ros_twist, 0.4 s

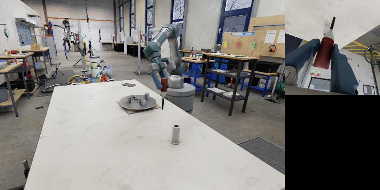R 465 532 269, -12 61 -79, -98 -19 0, 37. Base. Camera 941 1300 530, -37 -87 -33, -92 39 1

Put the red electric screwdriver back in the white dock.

twist: {linear: {x: 0.006, y: 0.233, z: 0.005}, angular: {x: 0.00, y: -0.01, z: 0.10}}
gripper: {position: 0.027}
cmd_vel: {linear: {x: 0.000, y: 0.000}, angular: {z: 0.000}}
